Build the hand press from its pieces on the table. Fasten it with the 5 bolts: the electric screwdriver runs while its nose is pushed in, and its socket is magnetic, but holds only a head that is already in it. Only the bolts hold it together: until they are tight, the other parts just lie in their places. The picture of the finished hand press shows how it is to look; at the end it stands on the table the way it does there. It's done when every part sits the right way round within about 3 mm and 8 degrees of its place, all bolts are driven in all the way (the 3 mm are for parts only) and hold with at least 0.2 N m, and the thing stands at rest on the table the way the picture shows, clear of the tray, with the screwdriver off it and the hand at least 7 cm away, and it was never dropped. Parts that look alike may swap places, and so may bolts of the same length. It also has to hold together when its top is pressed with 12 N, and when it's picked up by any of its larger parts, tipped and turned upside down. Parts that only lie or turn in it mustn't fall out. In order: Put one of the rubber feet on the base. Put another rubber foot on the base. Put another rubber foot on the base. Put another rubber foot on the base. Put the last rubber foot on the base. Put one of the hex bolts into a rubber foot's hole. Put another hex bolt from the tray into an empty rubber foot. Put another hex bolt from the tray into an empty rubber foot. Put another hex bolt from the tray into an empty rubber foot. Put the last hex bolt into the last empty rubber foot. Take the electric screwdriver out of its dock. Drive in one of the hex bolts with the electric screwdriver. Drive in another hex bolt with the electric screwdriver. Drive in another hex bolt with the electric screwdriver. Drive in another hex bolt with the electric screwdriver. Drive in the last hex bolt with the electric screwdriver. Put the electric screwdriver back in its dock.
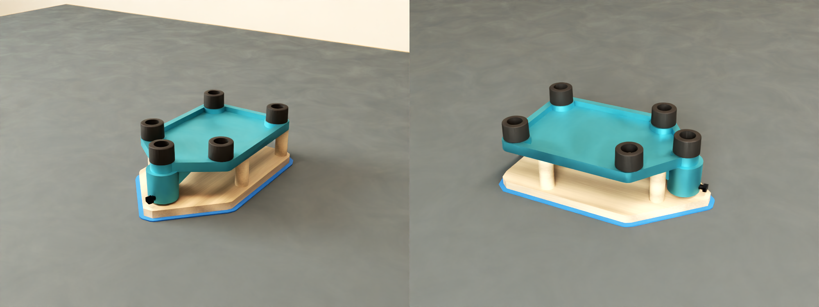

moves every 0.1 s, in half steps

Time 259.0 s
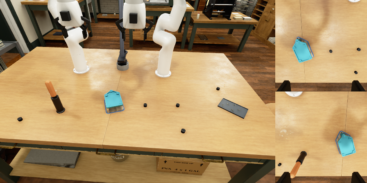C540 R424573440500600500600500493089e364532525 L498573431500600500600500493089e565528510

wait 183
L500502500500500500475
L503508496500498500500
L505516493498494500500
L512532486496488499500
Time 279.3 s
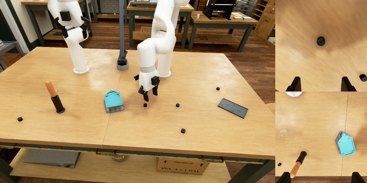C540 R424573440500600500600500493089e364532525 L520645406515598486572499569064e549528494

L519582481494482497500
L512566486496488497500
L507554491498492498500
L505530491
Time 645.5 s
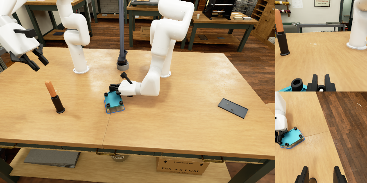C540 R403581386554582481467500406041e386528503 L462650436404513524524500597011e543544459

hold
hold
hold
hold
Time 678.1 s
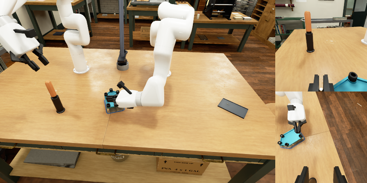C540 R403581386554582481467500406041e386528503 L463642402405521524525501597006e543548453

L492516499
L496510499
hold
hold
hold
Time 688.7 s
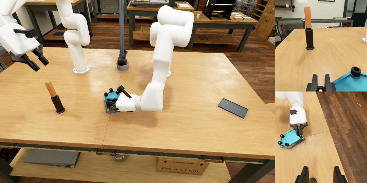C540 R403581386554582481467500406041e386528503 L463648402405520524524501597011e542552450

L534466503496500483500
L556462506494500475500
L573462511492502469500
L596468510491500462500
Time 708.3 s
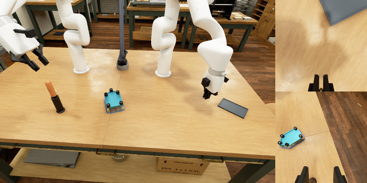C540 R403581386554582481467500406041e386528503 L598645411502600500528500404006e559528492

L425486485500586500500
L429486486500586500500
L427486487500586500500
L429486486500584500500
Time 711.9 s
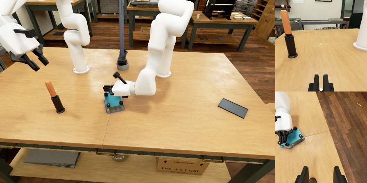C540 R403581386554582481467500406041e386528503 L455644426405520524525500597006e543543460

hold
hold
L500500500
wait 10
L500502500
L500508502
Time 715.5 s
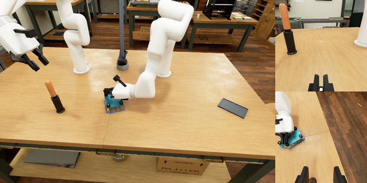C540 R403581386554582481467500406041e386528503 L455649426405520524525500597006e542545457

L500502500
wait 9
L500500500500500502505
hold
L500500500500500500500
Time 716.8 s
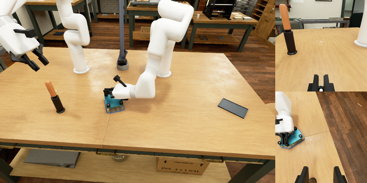C540 R403581386554582481467500406041e386528503 L455649426405519524524500597011e542546457

hold
hold
hold
hold
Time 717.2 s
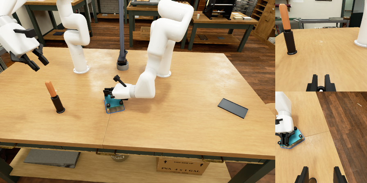C540 R403581386554582481467500406041e386528503 L455649426405519524525500597011e542546457

hold
hold
hold
hold
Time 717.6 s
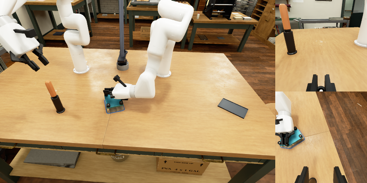C540 R403581386554582481467500406041e386528503 L455649426405519524525500597011e542546457

hold
hold
hold
hold
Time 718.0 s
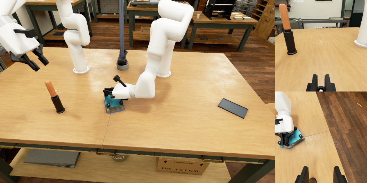C540 R403581386554582481467500406041e386528503 L455649426405519524525500597011e542546457

hold
hold
hold
hold
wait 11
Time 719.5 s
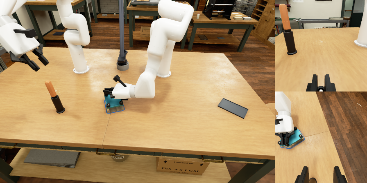C540 R403581386554582481467500406041e386528503 L455649426405519524525500597011e542546457

hold
hold
hold
hold
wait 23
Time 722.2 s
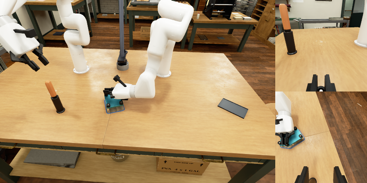C540 R403581386554582481467500406041e386528503 L455649426405519524525500597011e542546457

hold
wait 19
R500498500500500500512
R500492500 L502492500
R500486500500502502500 L504482499
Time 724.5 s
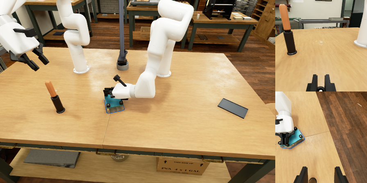C540 R403580386554582481467500406048e386528503 L455648426405519524525500597011e542545457

R499482504503504507500 L509466493498498498500
R499484510506508515500 L514452488499496494500
R493496521510512526500 L523436479497494492500
R483514530515516537500 L534428475498494488500
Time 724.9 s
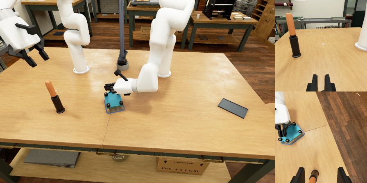C540 R402578389541589482460500408053e387528505 L459638423405524521521500598011e544539466

R470546540520516543500 L543424468496492485500
R463564547522514546500 L548424465496492483500
R461574549520512541500 L554428461497490481500
R463572547519508535500 L559428454497490481500
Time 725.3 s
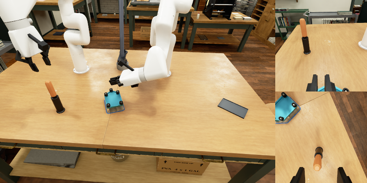C540 R395591398512599493451500413053e389527509 L470622415408536513514501599011e548531483

R466564536514506526500 L559436456499490480500
R478556527511504520500 L562436452499488480500
R487538516506502511500 L564438451497488477500
R493522507503502507500 L564444451499488478500
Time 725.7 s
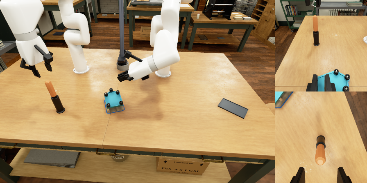C540 R390601403501600500449500414053e390527509 L483609406414550505506500600011e550528494

R495510503 L566442447499488478500
L566442449499488478500
L566444449499488478500
R500500500 L566448449502488476500
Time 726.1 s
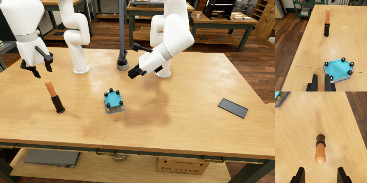C540 R390601403500600500449500414053e390527509 L497597395423563497496500600011e551527498

L566450449502488476500
L566448449502488476500
L568450451502486476500
L563454455503488478500
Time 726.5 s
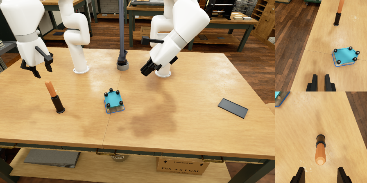C540 R390602403500600500449500414053e390527509 L509588386433574491488500599011e552527497

L552462461503490482500
L543472468502492484500
L530480476502494488500
L518488485
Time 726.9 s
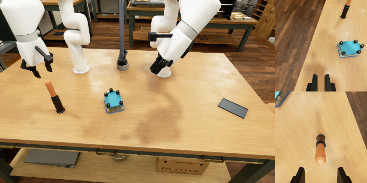C540 R390601403500600500449500414053e390527509 L519581379443582489482500598011e553528492

L509498493
hold
hold
hold
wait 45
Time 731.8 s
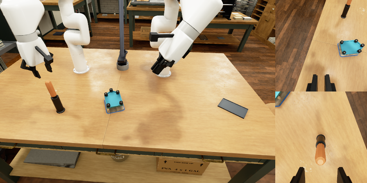C540 R390602403500600500449500414053e390527509 L519581378443582489482500598011e553528491

R500506500500498500492
R498516502500494500500
R495534505500490500500
R493554507500488500500
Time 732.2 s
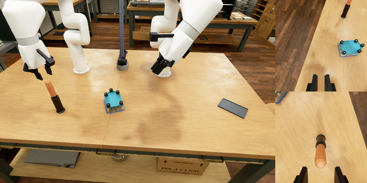C540 R389606404500600500453500412045e390527509 L519581378443582489482500598011e553528491

R493568507500490500500
R495574505500494500500
R498566502
R500554502
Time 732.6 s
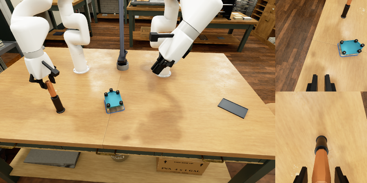C540 R388621404500600501457500410045e389528507 L519581378443582489482500598011e553528491

R500536500
R500524500
R500512498
hold
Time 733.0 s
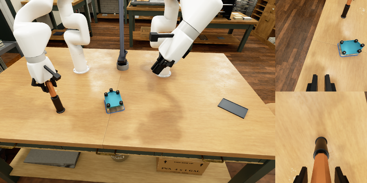C540 R388625404500600500457500410045e389528505 L519581378443582489482500598011e553528491

R500500500
R500498500500498500460
R500500500500498500460
R500500500500500500460
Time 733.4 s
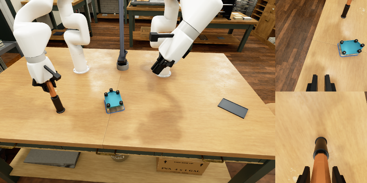C540 R388625404500600500457500410032e389528505 L519581378443582489482500598011e553528491

R500500500500502500464
hold
hold
hold
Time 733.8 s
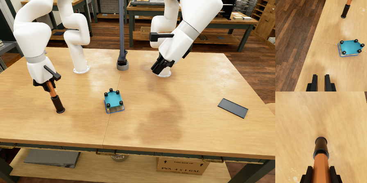C540 R388625404500600500457500410027e389528505 L519581378443582489482500598011e553528491

hold
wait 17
R500498500
R500492500
R500478500
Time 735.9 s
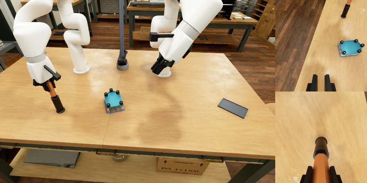C540 R388624405500600500457500410027e389528505 L519581378443582489482500598011e553528491

R500458500
R500436500
R500420500
R502408498
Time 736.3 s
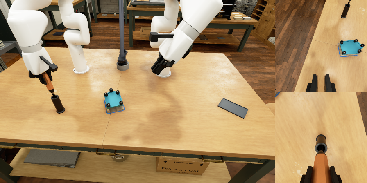C540 R388611405500600500457500410027e389527509 L519581378443582489482500598011e553528491

R510402497
R526406500
R546416501
R565434499
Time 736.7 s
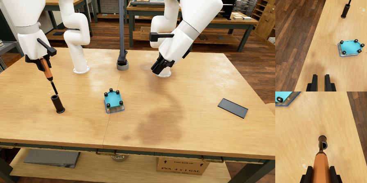C540 R395593405500600500457500410027e390527511 L519581378443582489482500598011e553528491

R581456498
R599470498
R605486499
R604496497
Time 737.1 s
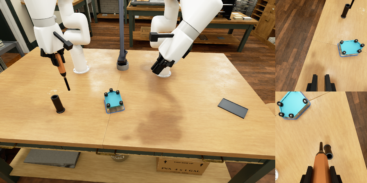C540 R415588404500600500456500410027e391527509 L519581378443582489482500598011e553528491

R607508500
R605514499
R601520499
R599530498
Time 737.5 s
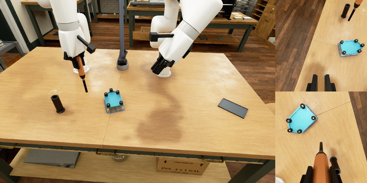C540 R436591404499600501457501410027e393529502 L519581378443582489482500598011e553528491

R593534498
R587542501
R571544500
R555544500
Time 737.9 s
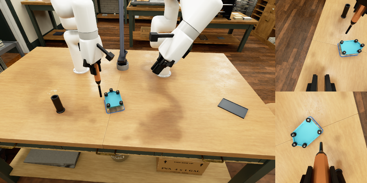C540 R453600404499600501457500410027e396531495 L519581378443582489482500598011e553528491

R535538499
R522530499
R510518499
R504510501
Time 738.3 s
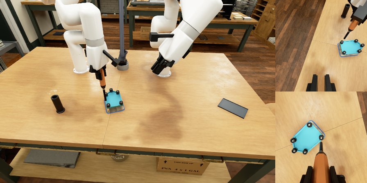C540 R457606404500600501457500410027e398532492 L519581378443582489482500598011e553528491

R500502500
hold
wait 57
R502500500
R504504499
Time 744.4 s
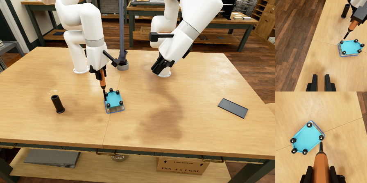C540 R457606404500600500457500410027e398532492 L519581378443582489482500598011e553528491

R507506497
R507506497
R508504497
R509506495
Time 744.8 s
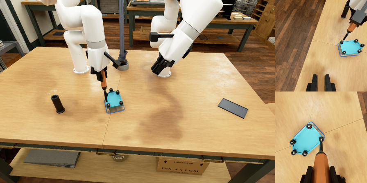C540 R459608403500600500457500410027e398532490 L519581378443582489482500598011e553528491

R507508495
R505508495
R505510497
R502510498
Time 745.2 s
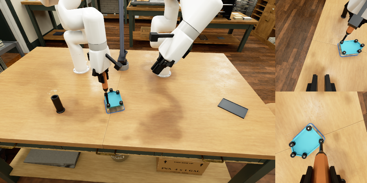C540 R460609402500600500457500410027e399533489 L519581378443582489482500598011e553528491

R500508500
hold
R500502500
hold
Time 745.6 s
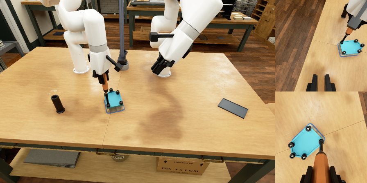C540 R460611402500600500457500410027e399533488 L519581378443582489482500598011e553528491

R500502500
R500502500
R500502500
R500502500
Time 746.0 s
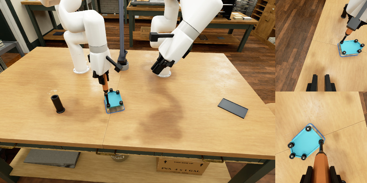C540 R460612402500600500457500410027e399533488 L519581378443582489482500598011e553528491

R500502500
R500504500
R500498500
hold
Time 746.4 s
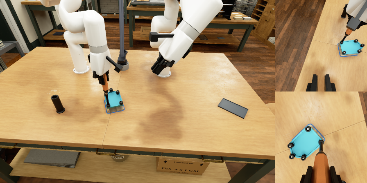C540 R460612402500600500457500410027e399533488 L519581378443582489482500598011e553528491

hold
hold
hold
hold
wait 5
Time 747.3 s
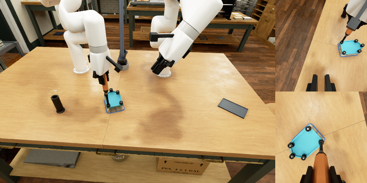C540 R460612402500600500457500410027e399533488 L519581378443582489482500598011e553528491

R500502502
R500506502
R498512502
R498516502
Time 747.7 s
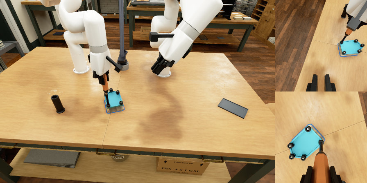C540 R460612402500600500457500410027e399533488 L519581378443582489482500598011e553528491

hold
R500510502
hold
R500514502
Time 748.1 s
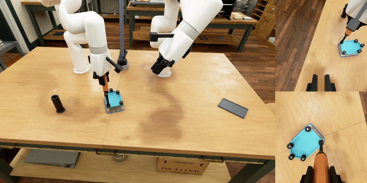C540 R460613402500600500457500410027e399533488 L519581378443582489482500598011e553528491

hold
R498514502
hold
R498514502
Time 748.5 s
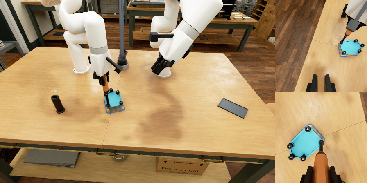C540 R460613402500600500457500410027e399533488 L519581378443582489482500598011e553528491

hold
R498514502
hold
hold
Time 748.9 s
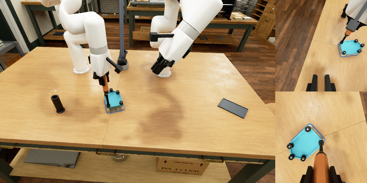C540 R460614402500600500457500410027e399533488 L519581378443582489482500598011e553528491

hold
hold
hold
hold
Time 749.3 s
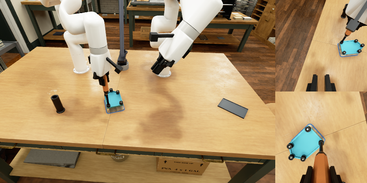C540 R460614402500600500457500410027e399533488 L519581378443582489482500598011e553528491

R498514502
hold
hold
hold
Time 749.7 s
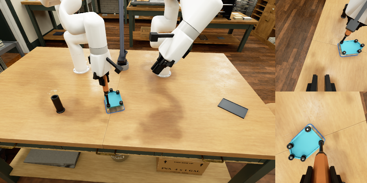C540 R460614402500600500457500410027e399533488 L519581378443582489482500598011e553528491

R498514502
hold
R498514502
hold
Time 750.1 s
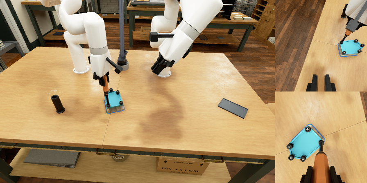C540 R460614402500600500457500410027e399533488 L519581378443582489482500598011e553528491

R498516502
hold
R498514502
hold
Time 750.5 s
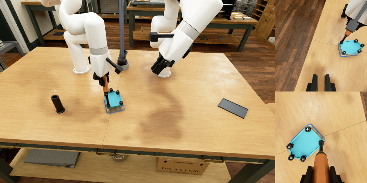C540 R460614402500600500457500410027e399534488 L519581378443582489482500598011e553528491

hold
R498514502
hold
hold
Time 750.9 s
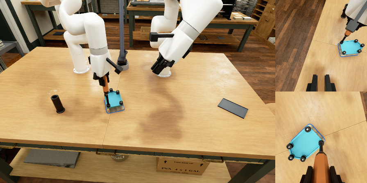C540 R460614402500600500457500410027e399534488 L519581378443582489482500598011e553528491

R498514502
hold
R498516502
hold
